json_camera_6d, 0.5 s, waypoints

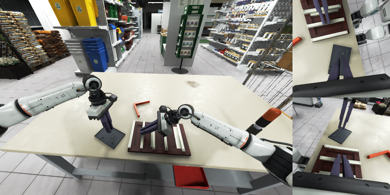R -19 187 544, -75 49 45, 6 -62 79, 9. L -194 167 520, 10 87 47, -17 48 -86, 11. Base. Head 4 38. Camera 520, 0 -79 -61
{"right": {"position": [-0.019, 0.187, 0.544], "rotation": [-0.663, -0.614, -0.428, 0.064, -0.616, 0.785], "gripper": 0.009}, "left": {"position": [-0.194, 0.167, 0.520], "rotation": [0.980, -0.003, -0.201, -0.174, 0.485, -0.857], "gripper": 0.011}, "base": [0.000, 0.000, 0.000], "head": [0.069, 0.662]}

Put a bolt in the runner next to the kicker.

{"right": {"position": [-0.018, 0.190, 0.545], "rotation": [-0.667, -0.613, -0.424, 0.064, -0.613, 0.787], "gripper": 0.009}, "left": {"position": [-0.191, 0.174, 0.514], "rotation": [0.913, -0.296, 0.282, 0.369, 0.300, -0.880], "gripper": 0.011}, "base": [0.000, 0.000, 0.000], "head": [0.070, 0.662]}
